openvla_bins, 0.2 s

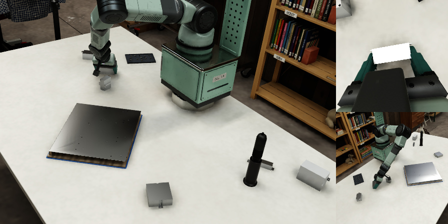R -292 -203 1850, -1 35 94, 100 9 -2, 74. Camera 1687, 7 -82 -57

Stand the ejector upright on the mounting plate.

129 118 119 126 127 127 173
